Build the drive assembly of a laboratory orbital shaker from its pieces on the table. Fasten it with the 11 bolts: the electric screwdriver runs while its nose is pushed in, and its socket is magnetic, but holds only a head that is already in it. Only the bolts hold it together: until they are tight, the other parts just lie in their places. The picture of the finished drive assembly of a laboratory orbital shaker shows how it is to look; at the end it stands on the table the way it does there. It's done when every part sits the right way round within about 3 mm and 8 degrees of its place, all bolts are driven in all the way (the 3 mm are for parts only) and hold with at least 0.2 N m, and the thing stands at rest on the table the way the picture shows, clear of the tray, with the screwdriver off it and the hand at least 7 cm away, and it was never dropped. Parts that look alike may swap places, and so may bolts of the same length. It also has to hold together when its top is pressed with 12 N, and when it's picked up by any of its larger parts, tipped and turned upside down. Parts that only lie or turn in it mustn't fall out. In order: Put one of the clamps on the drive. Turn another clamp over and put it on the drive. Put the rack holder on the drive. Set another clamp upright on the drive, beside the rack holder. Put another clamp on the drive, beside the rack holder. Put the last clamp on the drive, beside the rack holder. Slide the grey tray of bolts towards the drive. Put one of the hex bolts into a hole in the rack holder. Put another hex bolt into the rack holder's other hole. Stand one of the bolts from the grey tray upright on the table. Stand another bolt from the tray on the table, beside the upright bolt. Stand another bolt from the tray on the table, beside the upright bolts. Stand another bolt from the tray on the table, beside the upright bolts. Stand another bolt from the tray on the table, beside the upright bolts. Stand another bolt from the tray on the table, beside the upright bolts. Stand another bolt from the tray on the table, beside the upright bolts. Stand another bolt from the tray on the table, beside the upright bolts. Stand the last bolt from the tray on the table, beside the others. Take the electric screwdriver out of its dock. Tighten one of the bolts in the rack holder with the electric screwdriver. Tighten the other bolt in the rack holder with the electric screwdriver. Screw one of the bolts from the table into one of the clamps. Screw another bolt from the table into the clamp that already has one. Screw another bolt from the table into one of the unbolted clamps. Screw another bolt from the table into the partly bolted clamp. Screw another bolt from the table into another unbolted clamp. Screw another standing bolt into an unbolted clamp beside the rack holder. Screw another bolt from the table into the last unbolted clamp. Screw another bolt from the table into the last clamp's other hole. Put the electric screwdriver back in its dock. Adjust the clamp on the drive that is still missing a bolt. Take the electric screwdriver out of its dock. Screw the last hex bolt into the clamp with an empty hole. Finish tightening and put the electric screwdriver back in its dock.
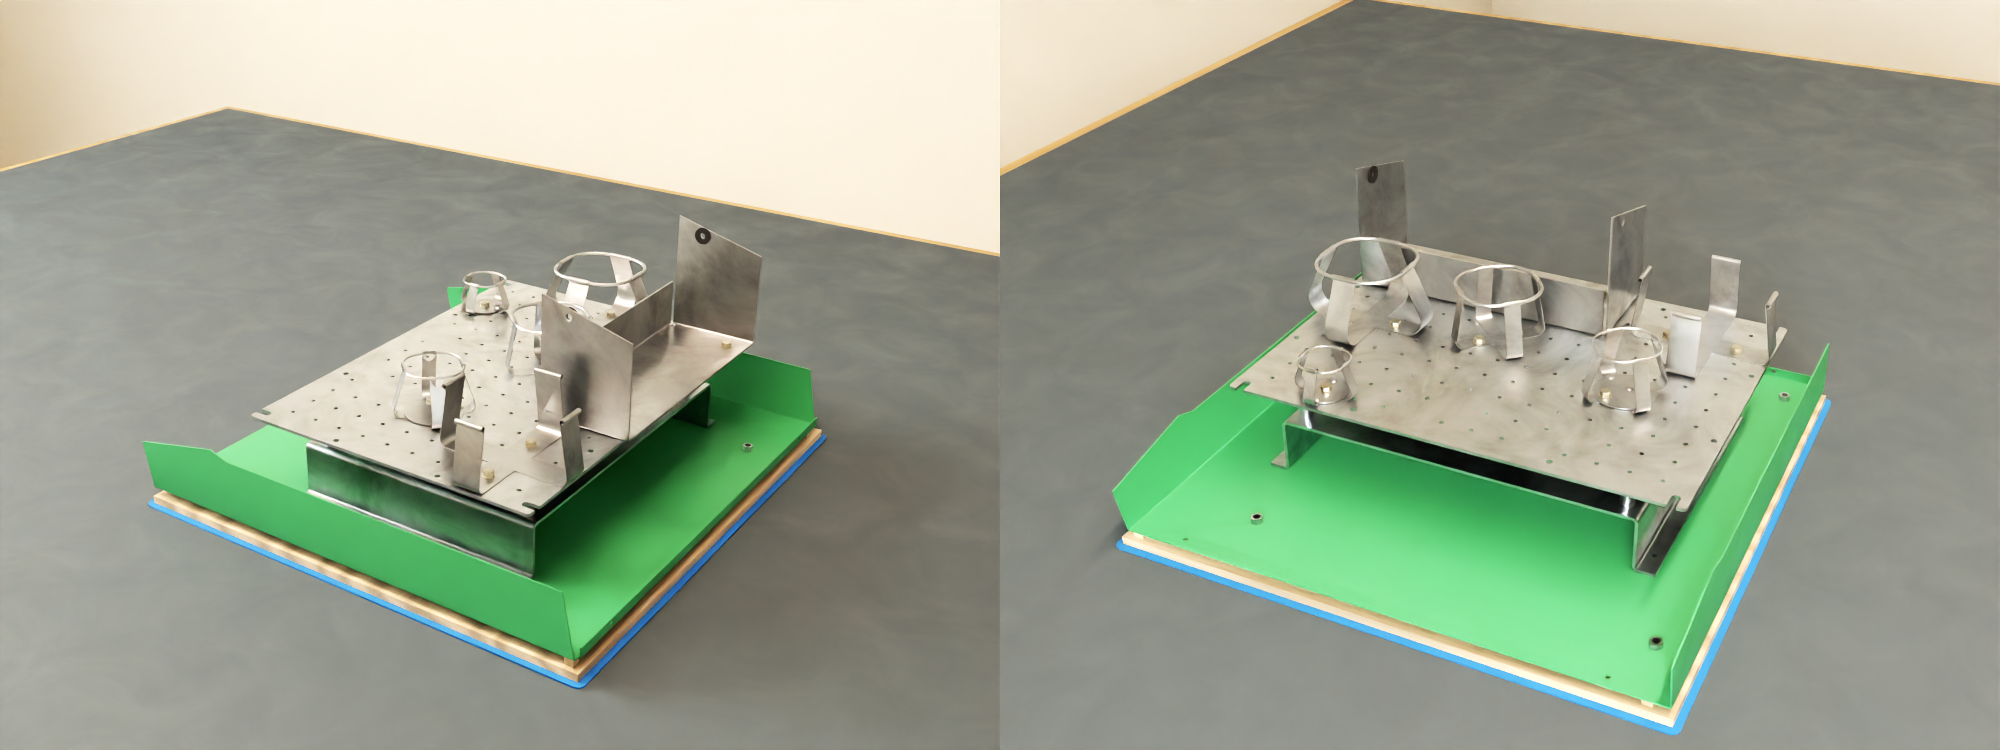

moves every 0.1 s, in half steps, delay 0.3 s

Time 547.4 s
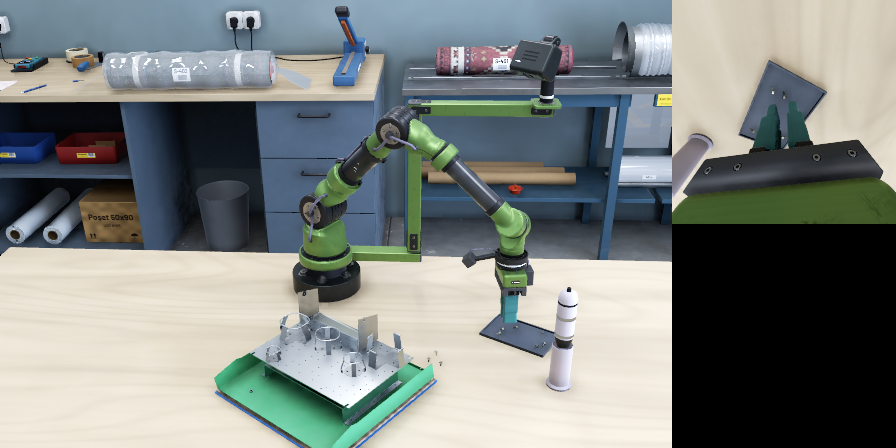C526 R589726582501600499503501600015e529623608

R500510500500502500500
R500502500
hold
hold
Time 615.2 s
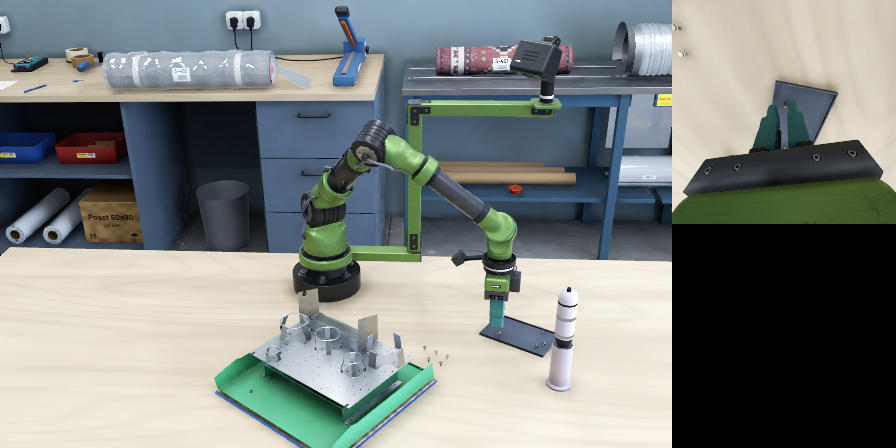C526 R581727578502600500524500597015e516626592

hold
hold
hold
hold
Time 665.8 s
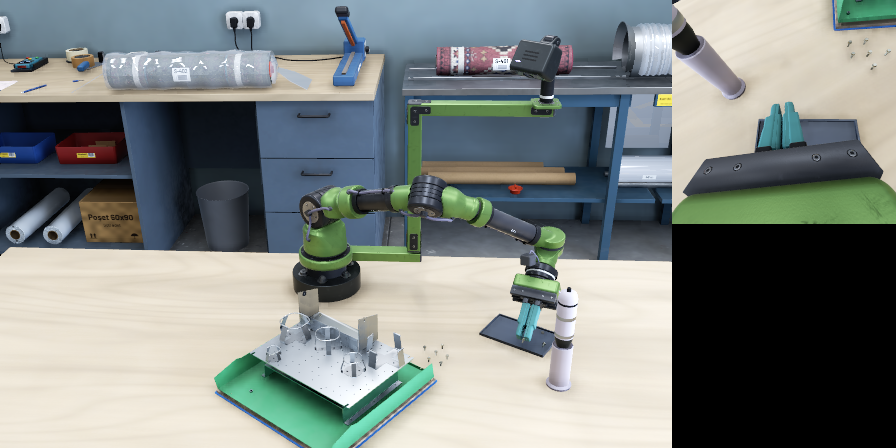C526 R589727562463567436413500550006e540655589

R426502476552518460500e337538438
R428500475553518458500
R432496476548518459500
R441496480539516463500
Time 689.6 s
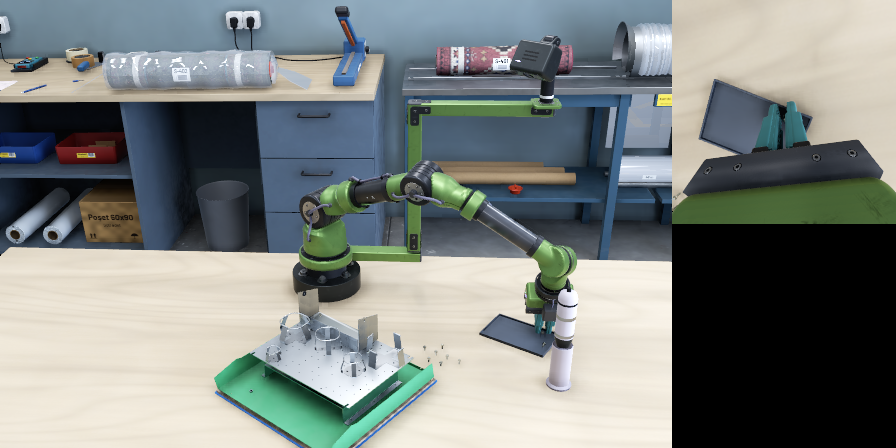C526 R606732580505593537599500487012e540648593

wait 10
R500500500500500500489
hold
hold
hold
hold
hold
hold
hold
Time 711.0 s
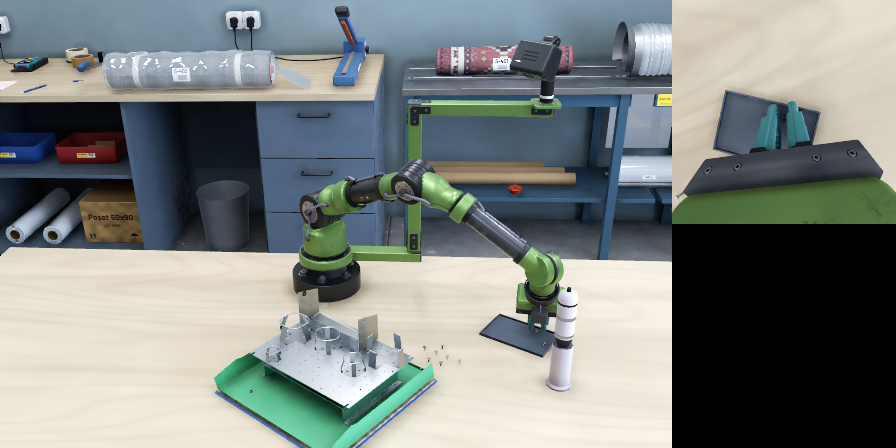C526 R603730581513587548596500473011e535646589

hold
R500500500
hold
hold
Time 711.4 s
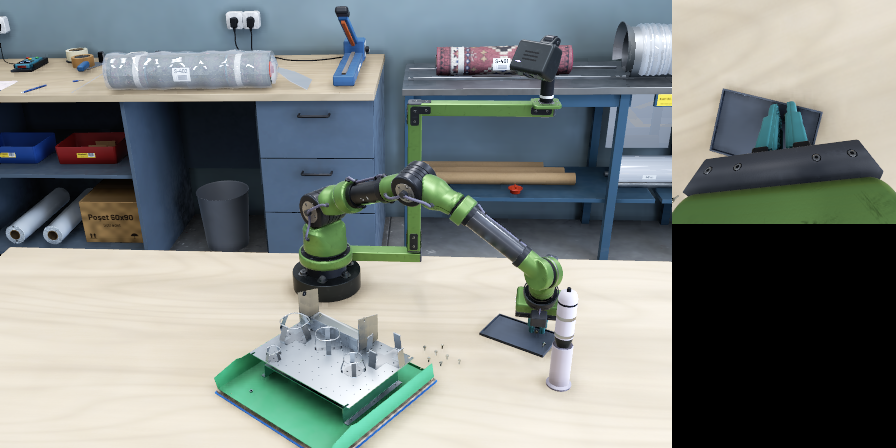C526 R603732580513587548596500473011e536647589

hold
hold
hold
hold
hold
hold
R500500500500500500489
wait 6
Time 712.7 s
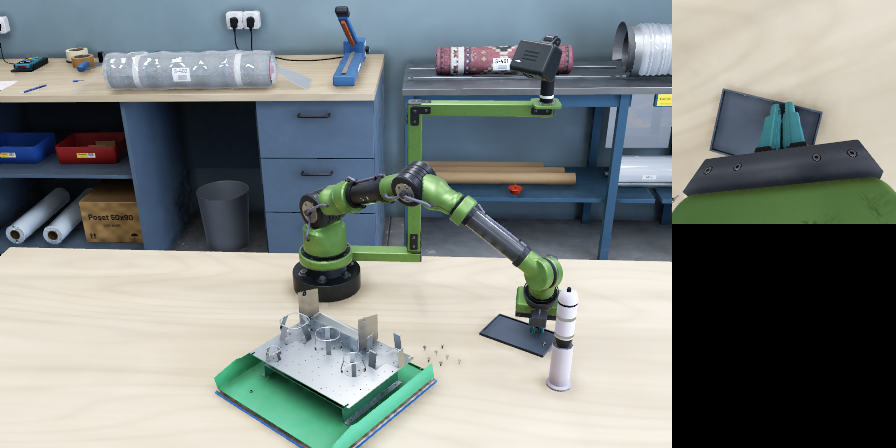C526 R603732580513587548596500473007e536647589

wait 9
R500498500
R500490500
R500486500
R498490499
R498500499500502500500
R498510499
R500516500
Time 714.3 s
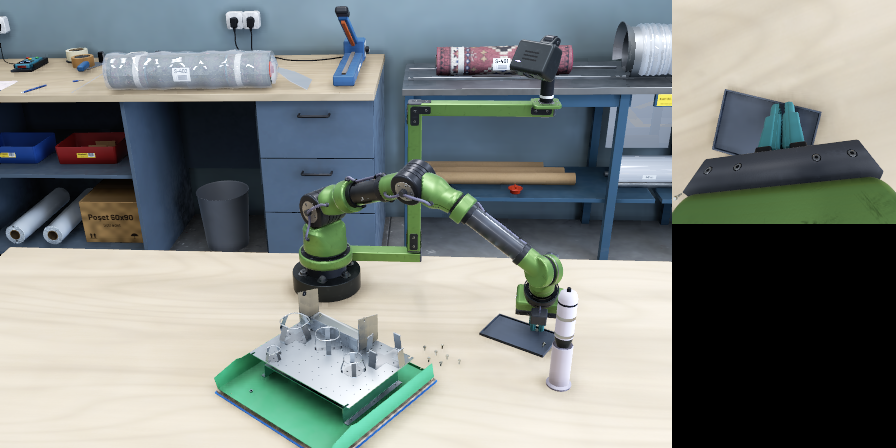C526 R603730580514587548596500473006e535646589

hold
hold
hold
hold
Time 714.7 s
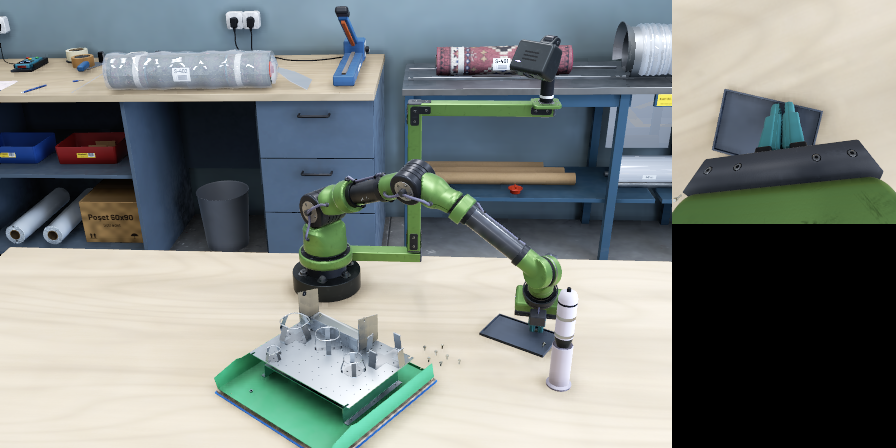C526 R603732580514587548596500472006e535647589

hold
hold
hold
R500502500500500500515
R500502500500500500505
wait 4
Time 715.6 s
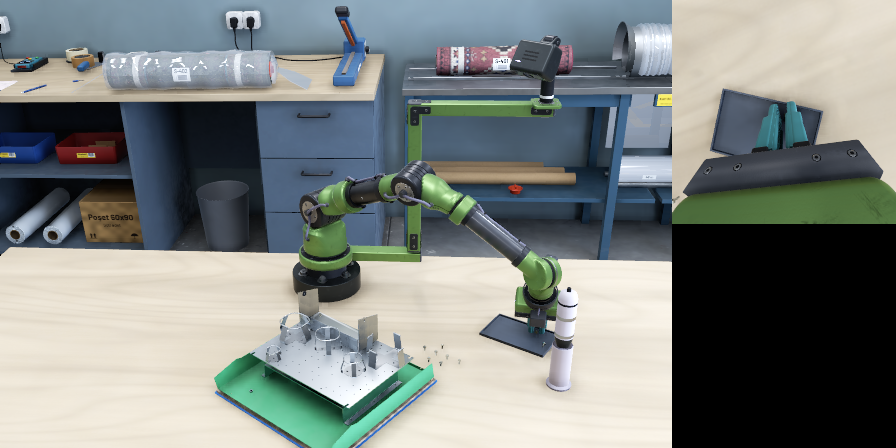C526 R603732580514587548596500472019e535647589

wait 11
R500494500
R502480501
R497468495498500499500
R488466484493500502500
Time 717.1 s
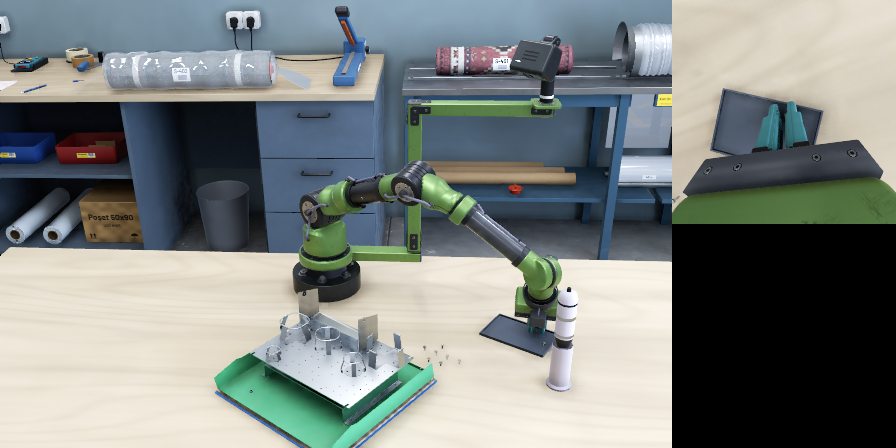C526 R603732580514587548596500472012e535647589

R472470466484500504500
R457472445475500508500
R447472428468500510500
R443472420464500511500
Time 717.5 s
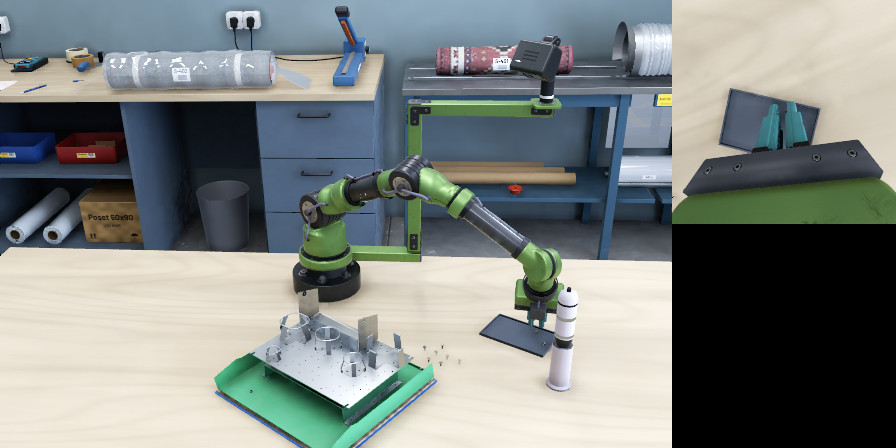C526 R602727579513588546596500472011e534643590

R439474417462500511500
R439474419464500511500
R446476432468500510500
R460480450477500508500
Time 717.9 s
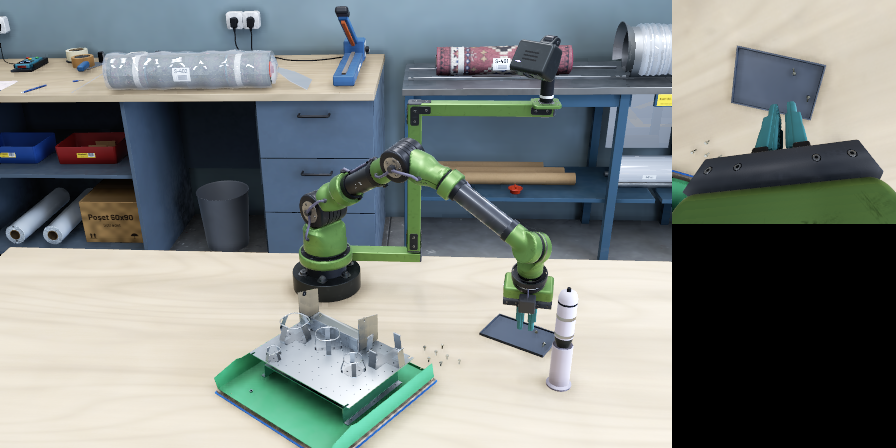C526 R591721565508596525596500472011e530634594

R475488470486500505500
R489494487493500502500
hold
hold
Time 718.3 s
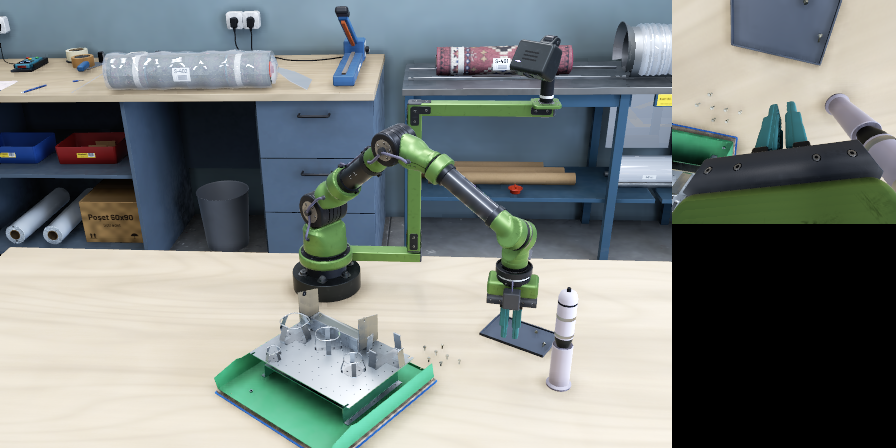C526 R580715550501600503596500472011e526628597

hold
hold
R500500500
hold
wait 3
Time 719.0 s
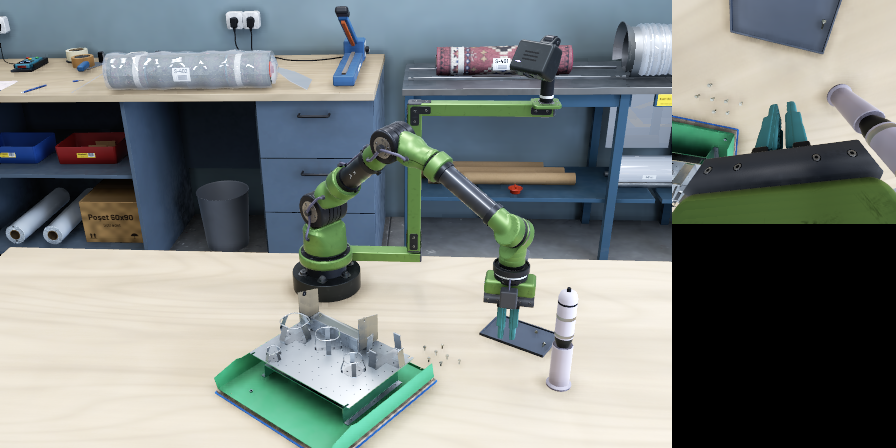C526 R578715549500600500596500472011e526627598

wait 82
R500500500500500500503
R507504504500492500500
R516506510500480500500
R532512519500460500500
R547516525500442500496
R560518531500432500500
R562518533500426500492
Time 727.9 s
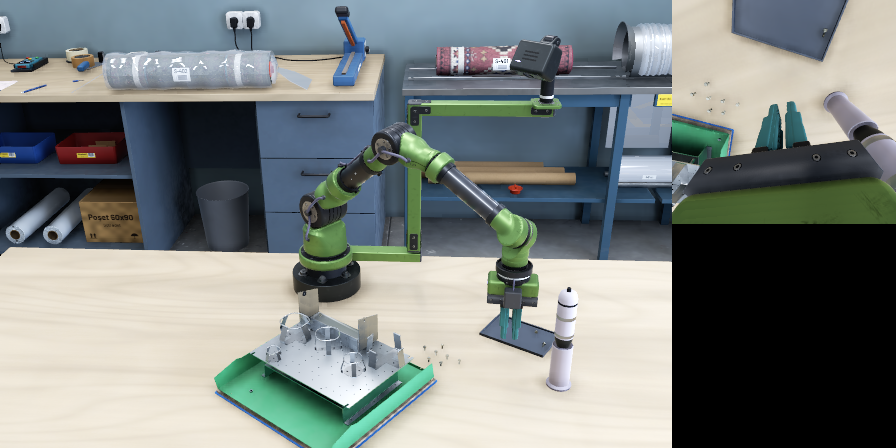C526 R581716550500600500598500483014e526628598

R562520533500424500500
R563522534500424500495
R560522533500430500500
R554524531501438498500e526538495
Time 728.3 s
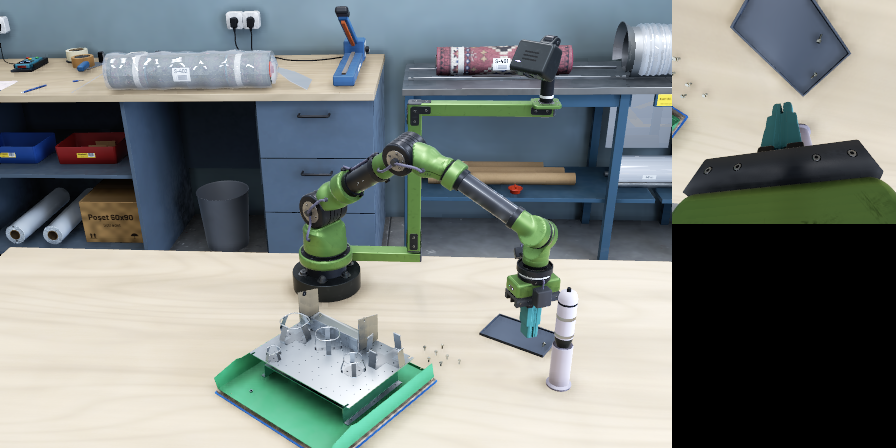C526 R593719557500600500594500534003e532633597

R540530519499456498500e516536488
R522534510498476499500
R508526502500490500500
hold
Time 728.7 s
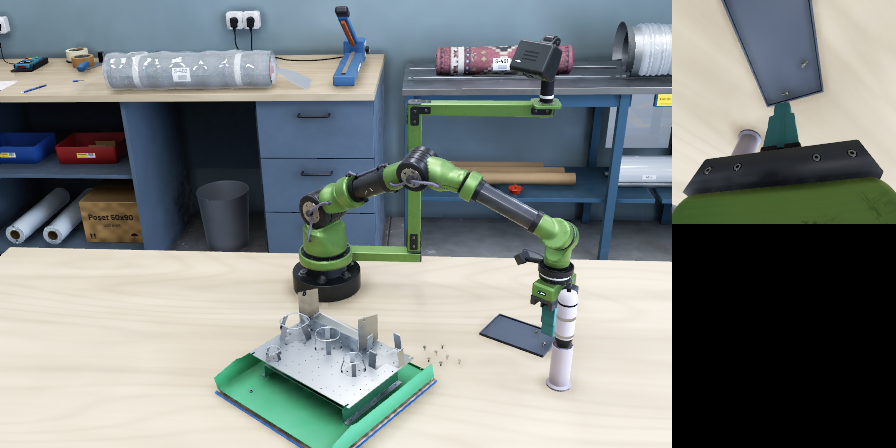C526 R605725563500600500567500574000e539642596

R500502500
hold
hold
hold
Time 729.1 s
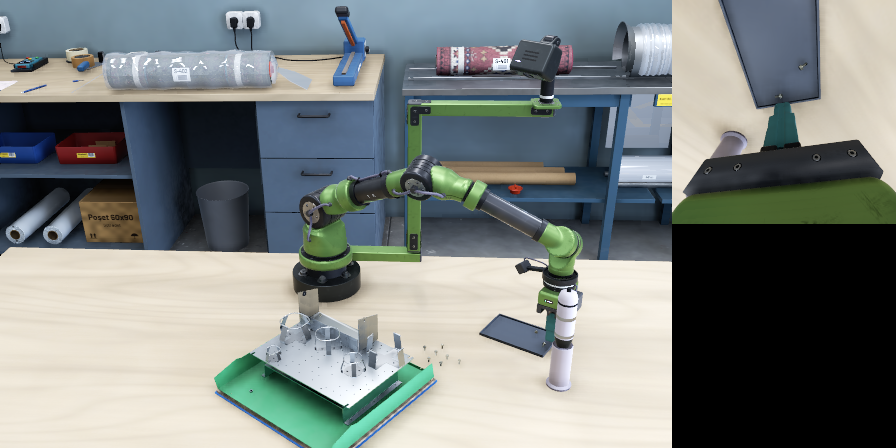C526 R607729564500600500562500579000e540646595

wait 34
R501508498
R499516498
R498518499
R496512501
R493508504
R492502506
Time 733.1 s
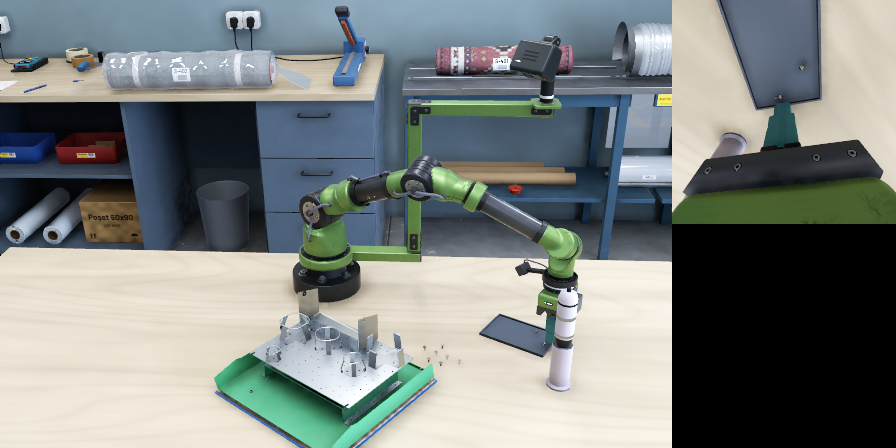C526 R607731564500600500562500579000e541647594

R492500506
R490498506
R490500508
R492498508
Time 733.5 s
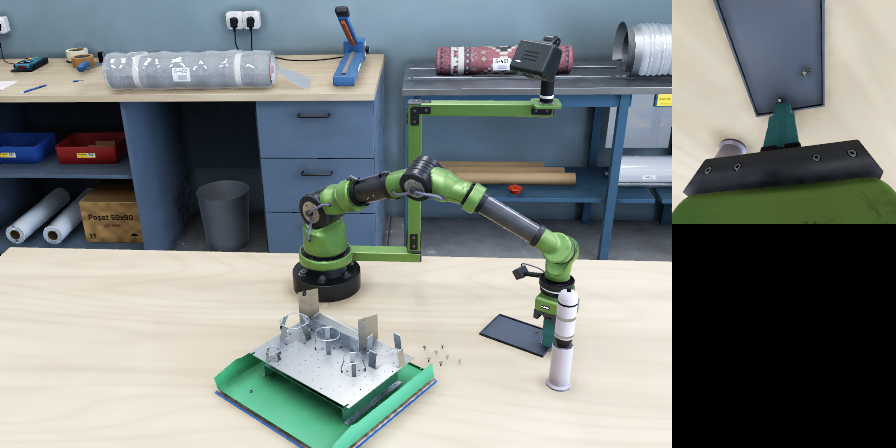C526 R606733564500600500562500579000e540646594

R497492503
R501486498
hold
hold
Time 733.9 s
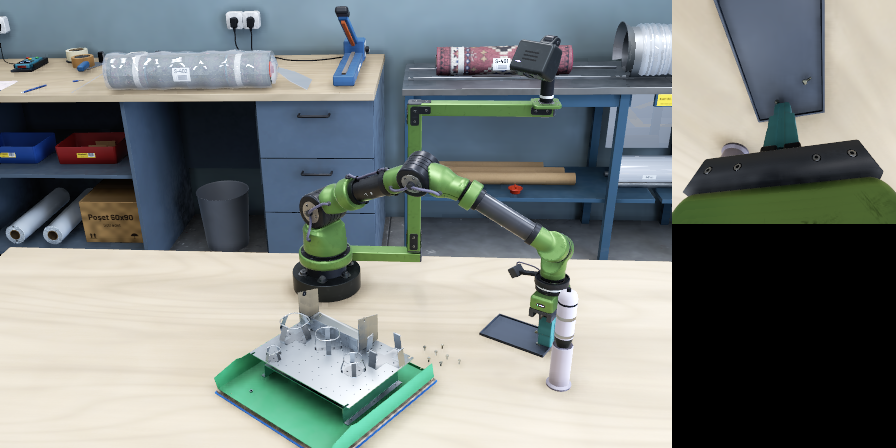C526 R604732566500600500562500579000e538643594

R500500500
hold
Re506496510
hold
hold
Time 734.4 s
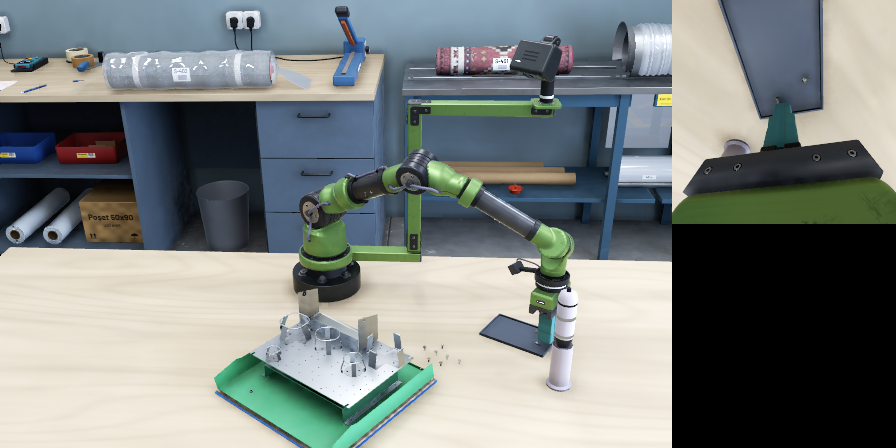C526 R604730566500600500562500579000e538643595

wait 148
R500498500500500500514
R498488501500502500506
R493478504500506500513
R482482514500514500500
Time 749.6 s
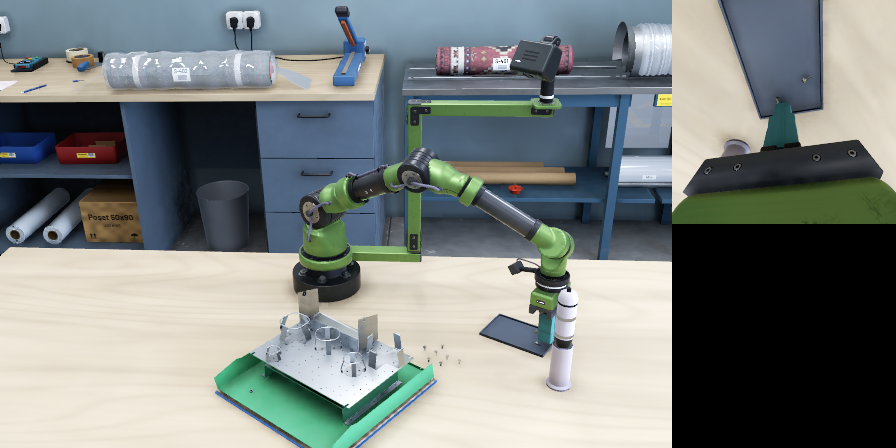C526 R604730566500600500562500579000e539642596

R471494521500522500510
R477508517500518500500
R487520509500510500500
R495518503
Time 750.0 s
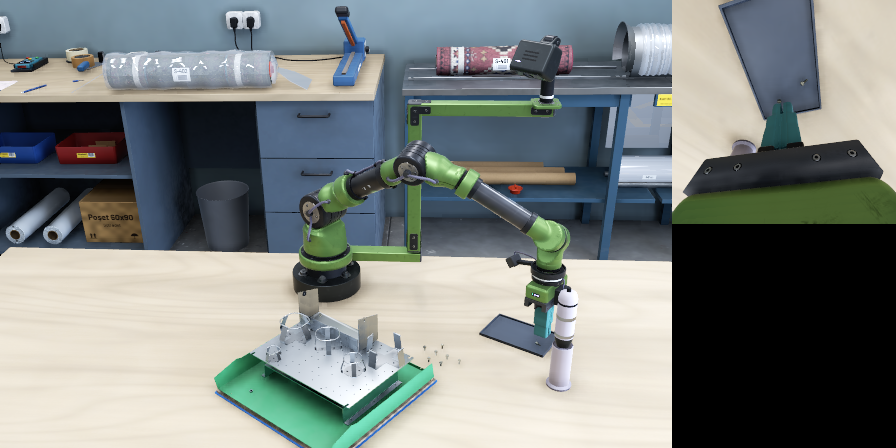C526 R601727568500600500567500574002e537639597

R498508501
hold
hold
hold
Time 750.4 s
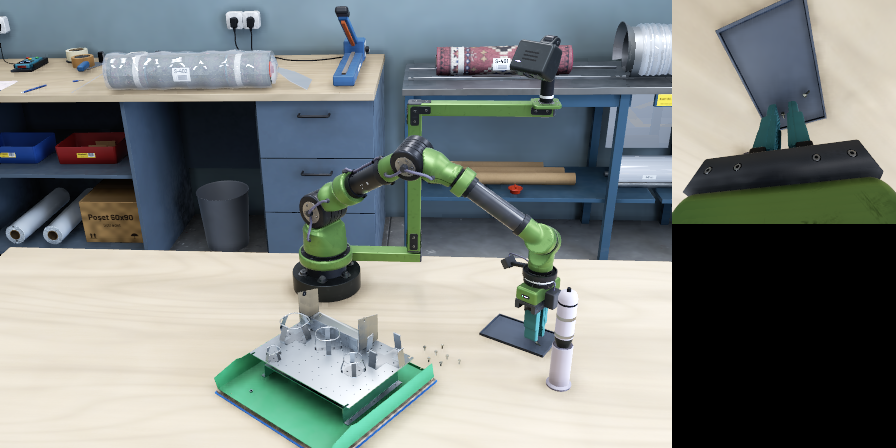C526 R599730569500600500572500569015e536636598

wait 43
R500500500500500500496
R499506498
R497510495500502500500
R495514497
R498516499
R500512500
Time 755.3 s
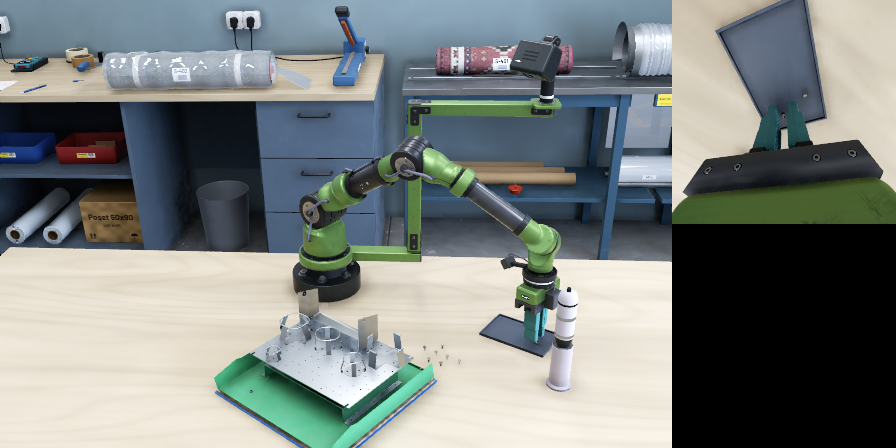C526 R599731569500600500572500569013e536636598

hold
hold
hold
hold
